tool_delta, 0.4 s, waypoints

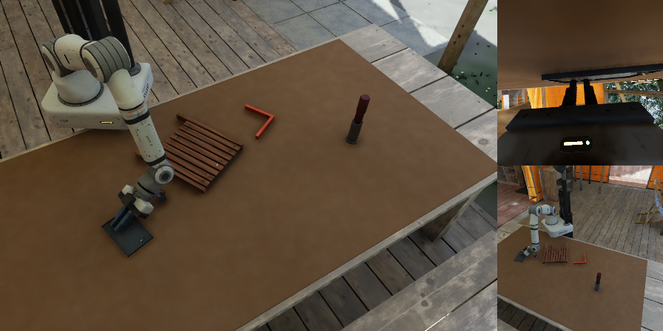R -412 1071 606, -62 51 -60, 69 0 -73, 13. Base. Camera 1849, 0 78 62, 100 -1 0

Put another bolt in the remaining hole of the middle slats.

R500500500500500500487 B500500500
